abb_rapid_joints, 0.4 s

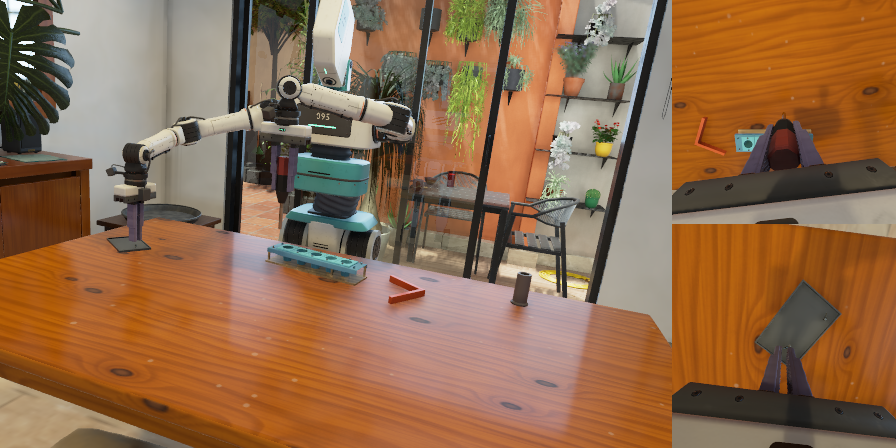R joints 63 53 -72 65 -103 80 102, 530 -439 39, 1 0 -100, -100 3 -1, 10. L joints 96 13 -82 72 -87 101 61, 519 50 270, -1 0 -100, 2 -100 -1, 34. Torso joints 375. Base. Camera 1725 634 500, -92 -32 -23, -35 93 10
T_ROB_R: MoveAbsJ [63.4,52.6,-72.0,64.9,-103.0,79.8,102.4], vmax, fine, tool0;
T_ROB_R: g_MoveTo 10.0;
T_ROB_L: MoveAbsJ [96.0,13.1,-82.3,71.8,-86.9,101.0,61.0], vmax, fine, tool0;
T_ROB_L: g_MoveTo 34.2;
Set_torso [375.3];
Set_base [0.0,0.0,0.0];

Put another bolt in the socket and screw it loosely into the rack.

T_ROB_R: MoveAbsJ [62.1,51.8,-69.6,64.6,-104.7,80.7,143.4], vmax, fine, tool0;
T_ROB_L: MoveAbsJ [96.1,13.1,-82.2,71.9,-86.8,101.1,61.0], vmax, fine, tool0;
T_ROB_L: g_MoveTo 0.0;
